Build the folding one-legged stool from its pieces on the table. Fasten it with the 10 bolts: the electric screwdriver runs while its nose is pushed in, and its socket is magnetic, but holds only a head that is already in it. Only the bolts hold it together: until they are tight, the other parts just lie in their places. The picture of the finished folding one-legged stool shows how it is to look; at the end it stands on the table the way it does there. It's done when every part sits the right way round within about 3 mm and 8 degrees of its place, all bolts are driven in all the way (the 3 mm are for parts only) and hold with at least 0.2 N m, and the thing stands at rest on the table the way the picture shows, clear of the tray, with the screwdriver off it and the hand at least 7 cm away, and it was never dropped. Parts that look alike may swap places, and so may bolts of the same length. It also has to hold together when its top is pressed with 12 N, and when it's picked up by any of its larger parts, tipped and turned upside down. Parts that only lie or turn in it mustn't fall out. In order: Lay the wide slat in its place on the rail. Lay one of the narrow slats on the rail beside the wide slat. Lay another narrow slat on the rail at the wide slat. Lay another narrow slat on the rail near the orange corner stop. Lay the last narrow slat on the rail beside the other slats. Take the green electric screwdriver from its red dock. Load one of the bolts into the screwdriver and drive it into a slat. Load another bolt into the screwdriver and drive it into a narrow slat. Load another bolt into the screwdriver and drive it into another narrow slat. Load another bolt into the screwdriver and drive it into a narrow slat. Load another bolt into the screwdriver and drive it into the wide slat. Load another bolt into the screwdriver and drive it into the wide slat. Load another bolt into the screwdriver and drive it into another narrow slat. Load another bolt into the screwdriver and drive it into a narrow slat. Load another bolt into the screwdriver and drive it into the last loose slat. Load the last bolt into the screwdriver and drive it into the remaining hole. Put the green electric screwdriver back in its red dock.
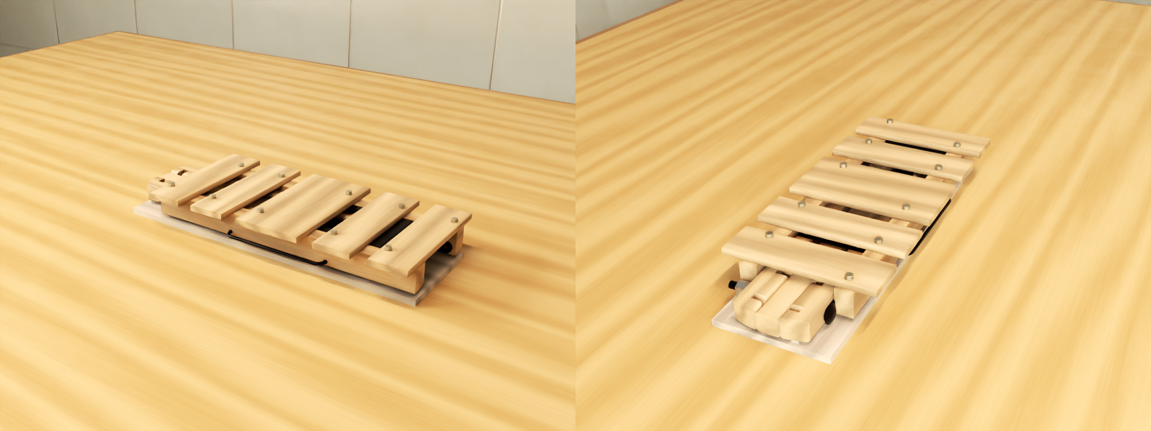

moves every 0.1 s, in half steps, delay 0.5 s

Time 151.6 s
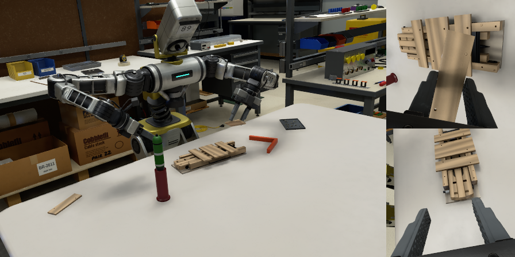C520 R448621564561570538557495418056e367570594 L538625605457588480586547520034e588598681

R408534439475482522500 L500530512529490483500
R412534436478480524500 L502528512529490483500
R414534436478480526500 L502530510529490483500
R413532434476480526500 L502534510526492483500
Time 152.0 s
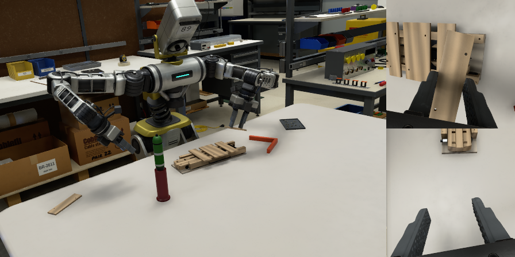C520 R428629552546584529568487428056e366568597 L538631607471596497589529536034e586595673

R413530434476482524500 L501538508518494487500
R413528432478482524500 L499538504511496492500
R415530433478482526500 L498532500
R422536436480482524500 L500520498
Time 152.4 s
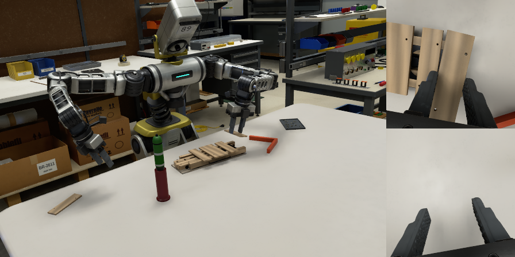C520 R410636541530593521578489438056e367569594 L538637610481597514588511545034e582594665

R434542448483486519500 L500508500
R462546468488490512500 L500502500
R485540486
R497522494496500503500
